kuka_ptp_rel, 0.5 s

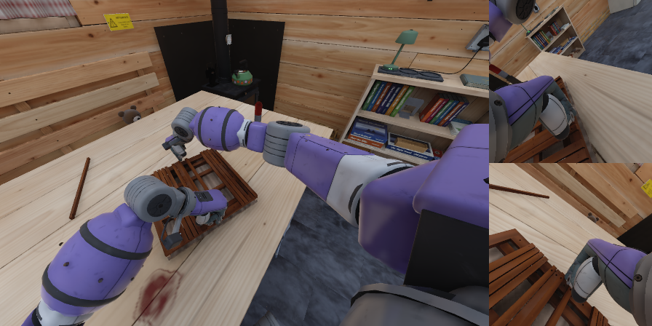R joints 95 25 -69 62 51 -53 24, 701 -128 50, 0 0 -100, 97 24 0, 0, tips 21 44 81, 18 46 124, 6 43 74, -10 40 66. L joints 71 14 -60 106 58 -77 -21, 386 -114 47, 0 1 -100, 2 100 1, 0, tips 21 -44 80, 18 -48 125, 6 -44 74, -10 -40 66. Torso joints 379. Base. Head -37 45. Camera 166 -49 500, 56 -42 -71, -60 -80 0

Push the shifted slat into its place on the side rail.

R: PTP_REL {A1 -0.03, A2 0.02, A3 0.05, A4 0.07, A5 0.08, A6 -0.07, A7 0.10}
